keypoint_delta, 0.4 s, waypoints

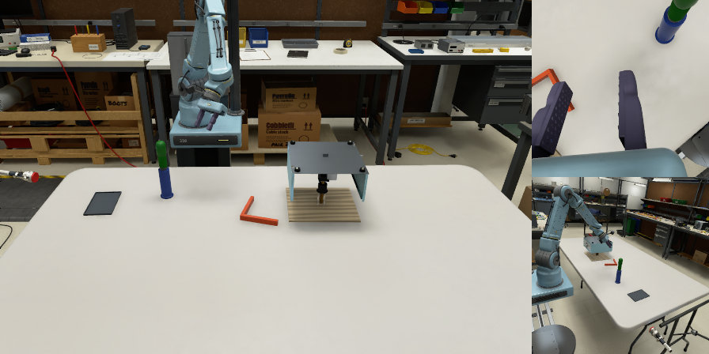R -229 534 1330, -38 75 -55, -82 0 57, 45. Base. Camera 811, 0 49 87, 100 -1 0

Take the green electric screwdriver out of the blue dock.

R412480464496526532504526565
